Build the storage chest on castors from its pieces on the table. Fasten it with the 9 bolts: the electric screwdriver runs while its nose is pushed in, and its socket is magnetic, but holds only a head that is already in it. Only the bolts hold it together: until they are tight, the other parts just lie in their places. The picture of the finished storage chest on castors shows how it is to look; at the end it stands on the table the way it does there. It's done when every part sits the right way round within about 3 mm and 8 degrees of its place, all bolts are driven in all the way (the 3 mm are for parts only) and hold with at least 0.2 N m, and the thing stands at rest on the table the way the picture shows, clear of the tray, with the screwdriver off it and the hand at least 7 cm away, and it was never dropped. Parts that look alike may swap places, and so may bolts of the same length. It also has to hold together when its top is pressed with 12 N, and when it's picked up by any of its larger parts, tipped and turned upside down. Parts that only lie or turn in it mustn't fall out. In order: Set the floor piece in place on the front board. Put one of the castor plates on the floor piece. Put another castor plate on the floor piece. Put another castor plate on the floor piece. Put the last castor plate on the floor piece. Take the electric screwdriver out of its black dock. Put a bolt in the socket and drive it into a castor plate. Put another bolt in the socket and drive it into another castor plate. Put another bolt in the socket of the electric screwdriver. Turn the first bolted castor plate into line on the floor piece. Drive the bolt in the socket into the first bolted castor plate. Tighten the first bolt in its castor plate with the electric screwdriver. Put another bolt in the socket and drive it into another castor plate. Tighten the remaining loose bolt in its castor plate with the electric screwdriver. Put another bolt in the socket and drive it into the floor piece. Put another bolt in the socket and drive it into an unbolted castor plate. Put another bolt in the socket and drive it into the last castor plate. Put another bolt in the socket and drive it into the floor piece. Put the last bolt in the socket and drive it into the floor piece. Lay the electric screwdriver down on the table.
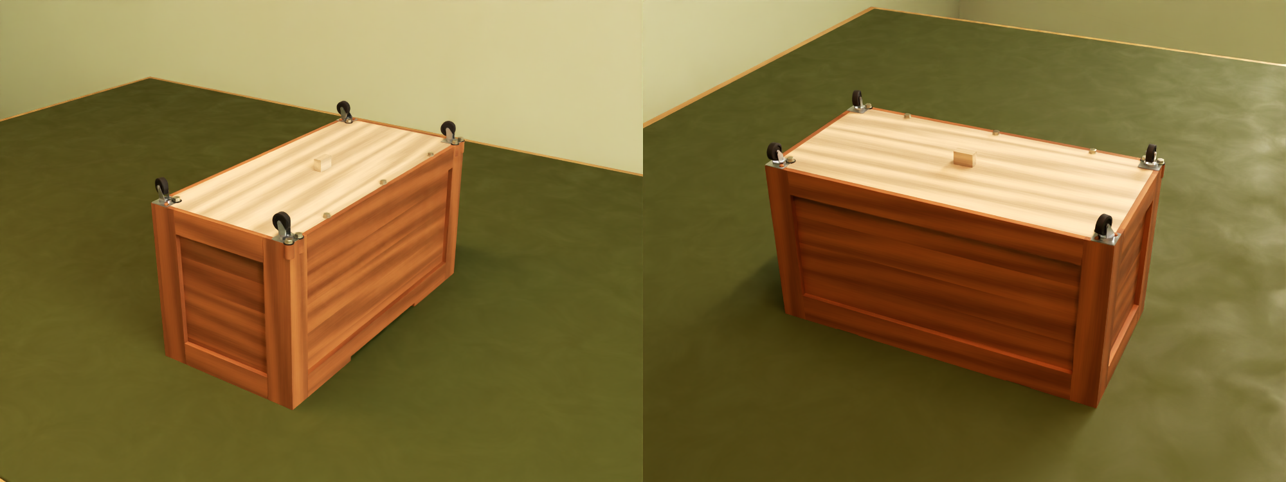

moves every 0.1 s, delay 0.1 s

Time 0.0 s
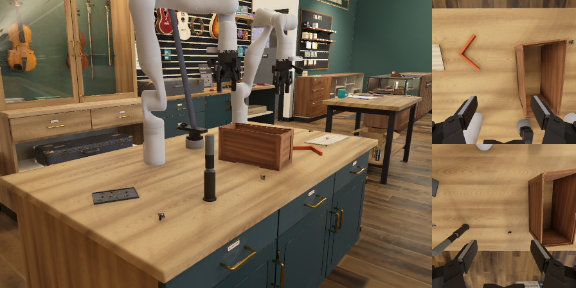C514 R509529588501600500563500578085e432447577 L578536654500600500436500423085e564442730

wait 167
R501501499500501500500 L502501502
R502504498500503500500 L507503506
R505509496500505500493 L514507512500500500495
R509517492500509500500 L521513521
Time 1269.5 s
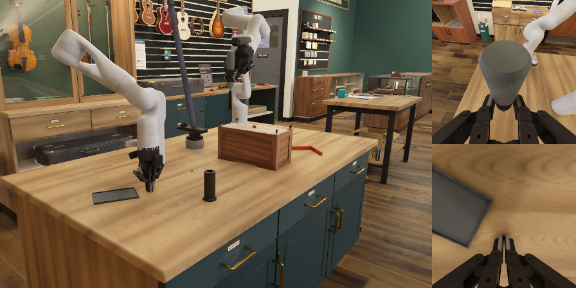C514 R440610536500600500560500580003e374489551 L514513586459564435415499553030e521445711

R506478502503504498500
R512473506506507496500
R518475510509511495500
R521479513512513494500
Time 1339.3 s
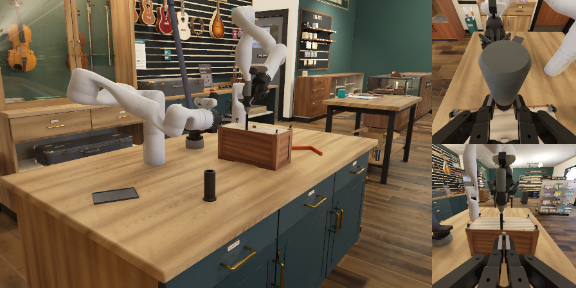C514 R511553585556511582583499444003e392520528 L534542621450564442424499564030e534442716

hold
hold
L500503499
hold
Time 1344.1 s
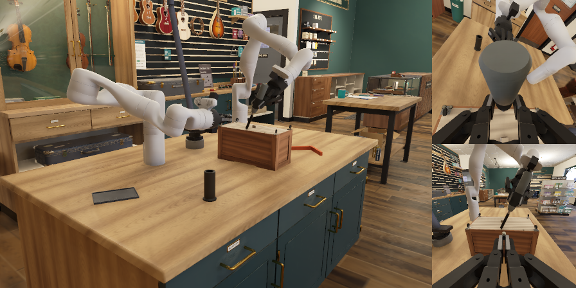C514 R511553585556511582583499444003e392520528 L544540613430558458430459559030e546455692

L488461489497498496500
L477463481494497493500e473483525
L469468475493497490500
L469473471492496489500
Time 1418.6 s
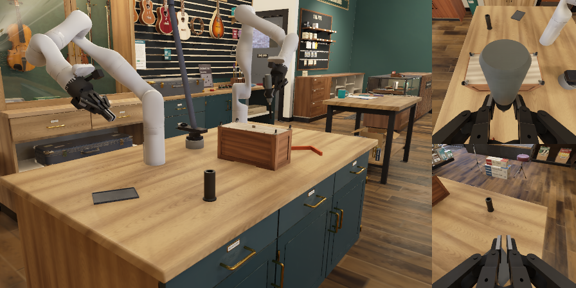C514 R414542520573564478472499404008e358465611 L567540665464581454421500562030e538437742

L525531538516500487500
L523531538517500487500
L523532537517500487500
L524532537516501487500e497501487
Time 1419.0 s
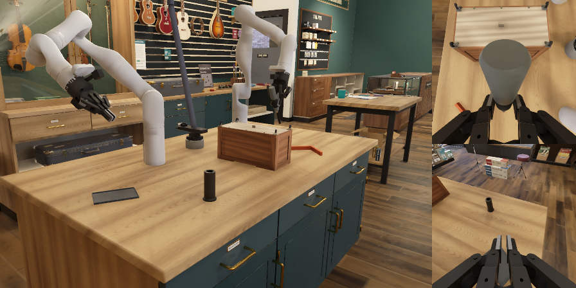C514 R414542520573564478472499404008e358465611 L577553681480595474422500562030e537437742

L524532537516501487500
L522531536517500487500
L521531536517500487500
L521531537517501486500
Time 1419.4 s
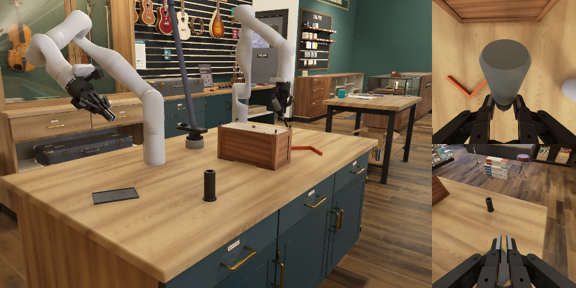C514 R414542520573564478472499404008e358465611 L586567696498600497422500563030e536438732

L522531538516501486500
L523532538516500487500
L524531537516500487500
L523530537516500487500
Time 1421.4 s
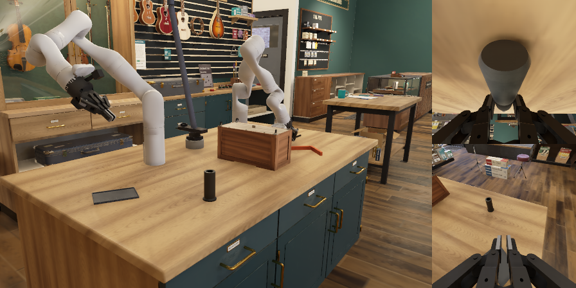C514 R414542520573564478472499404008e358465611 L609609733540577549423500564030e541484663

hold
hold
L500504501500500501526
hold
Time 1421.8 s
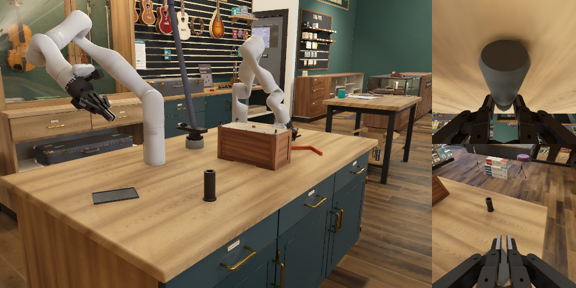C514 R414542520573564478472499404008e358465611 L609609733540577549423500564030e541484663

hold
hold
hold
hold
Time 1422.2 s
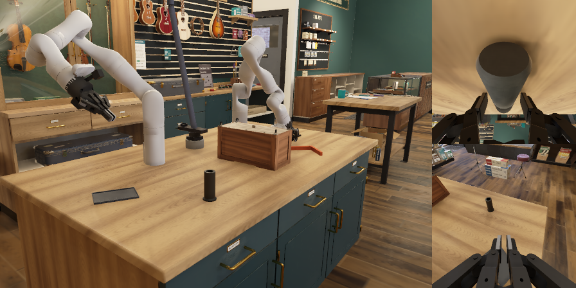C514 R414542520573564478472499404008e358465611 L609610733540578549423499564056e542485662

L500499500
L499493500500500500500
L499484500
L499473499
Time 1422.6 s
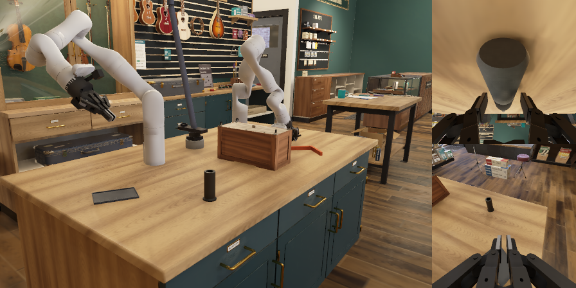C514 R414542520573564478472499404008e358465611 L609607733540578548423500564056e540481664

L501464500
L501457500
L500455500
L499460500
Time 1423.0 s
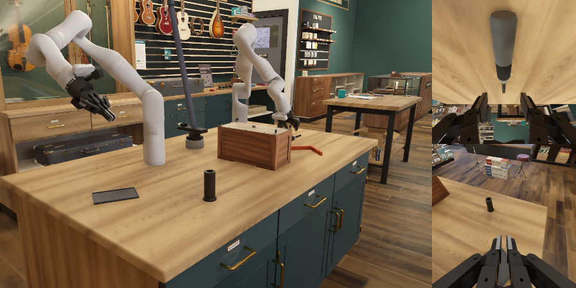C514 R414542520573564478472499404008e358465611 L609590733540578548423500564056e530466677

L499470500
L499480500
L501488500
L501494500
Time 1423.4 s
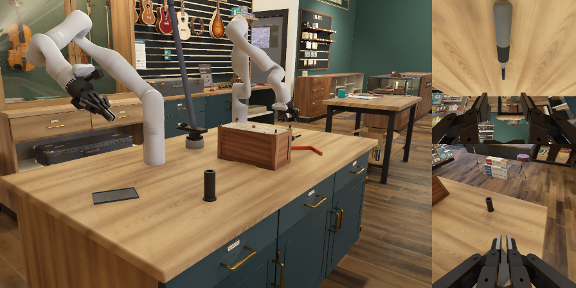C514 R414542520573564478472499404008e358465611 L609580733540578548423500564056e523460685

hold
hold
hold
hold
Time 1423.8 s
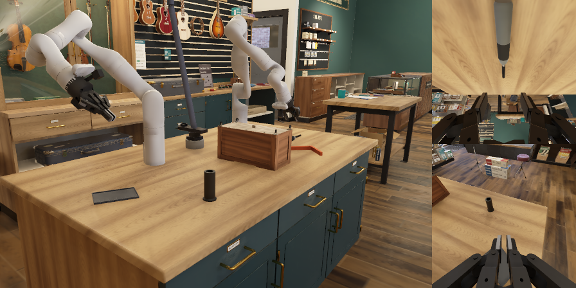C514 R414542520573564478472499404008e358465611 L609579733540578549423499564056e523461684

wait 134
R500500500500500500540
R500500500500500500540
R500500500500500500540
R500500500500500500540
R500500500500500500540
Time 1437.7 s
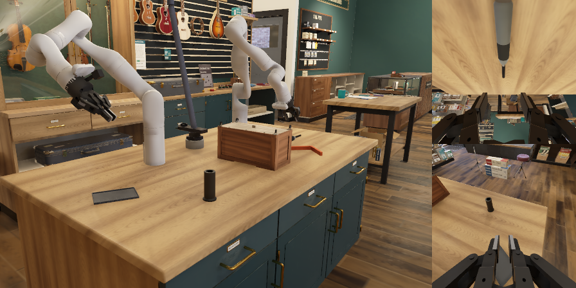C514 R414542520573564478472499404038e358465611 L609579733540578549423499564056e522461684

R500500500500500500537
hold
hold
hold
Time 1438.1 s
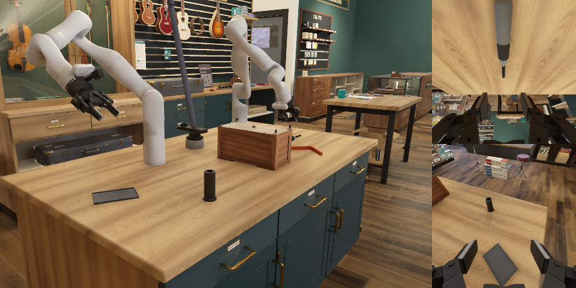C514 R414542520573564478472499404085e358465611 L609579733540578549423499564056e522461684

hold
hold
hold
hold
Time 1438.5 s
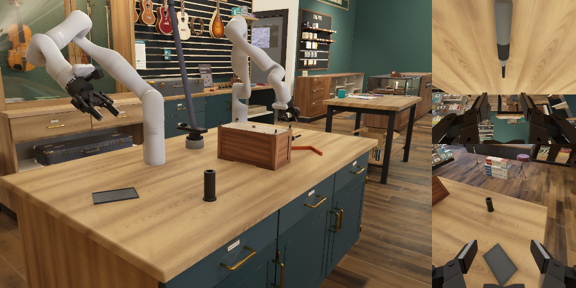C514 R414542520573564478472499404085e358465611 L609579733540578549423499564056e522461684

hold
hold
hold
hold
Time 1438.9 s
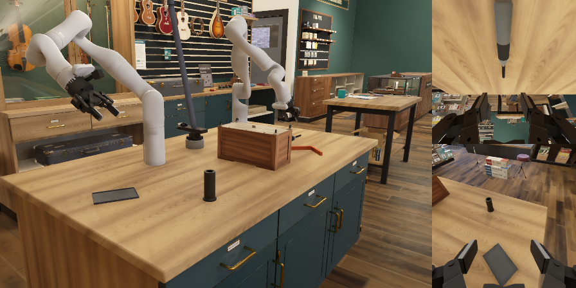C514 R414542520573564478472499404085e358465611 L609579733540578549423499564056e522461684

done
